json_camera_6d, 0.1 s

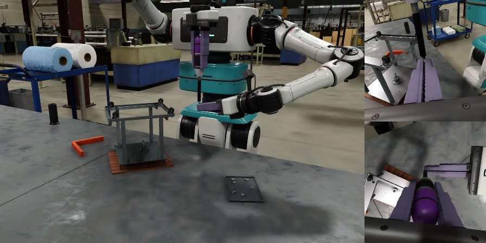R 57 -189 1027, 0 96 28, 57 23 -79, 33. L 67 -50 1060, -70 3 72, 70 -21 69, 2. Base. Camera 459, 0 -96 -29
{"right": {"position": [0.057, -0.189, 1.027], "rotation": [0.819, -0.164, 0.549, 0.573, 0.229, -0.787], "gripper": 0.033}, "left": {"position": [0.067, -0.050, 1.060], "rotation": [-0.171, -0.978, -0.120, 0.697, -0.206, 0.687], "gripper": 0.002}, "base": [0.000, 0.000, 0.000]}

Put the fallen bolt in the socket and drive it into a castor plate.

{"right": {"position": [0.057, -0.186, 1.028], "rotation": [0.819, -0.166, 0.549, 0.574, 0.229, -0.786], "gripper": 0.023}, "left": {"position": [0.067, -0.049, 1.060], "rotation": [-0.171, -0.978, -0.120, 0.697, -0.206, 0.687], "gripper": 0.000}, "base": [0.000, 0.000, 0.000]}
